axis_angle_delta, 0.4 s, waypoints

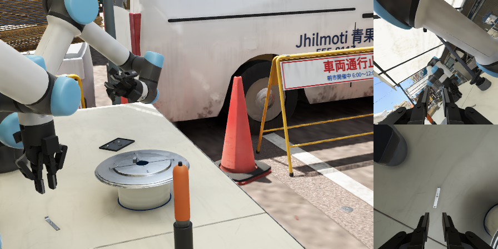R 191 -60 120, 1 0 -100, 85 53 1, 24. L 434 347 258, -59 -71 37, -68 20 -70, 24. Camera 213 -1107 557, 29 91 -30, 95 -32 -4

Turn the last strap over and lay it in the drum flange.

right position: -6.0 -1.3 -5.0; rotation: 0.01 0.03 -1.00 13.2
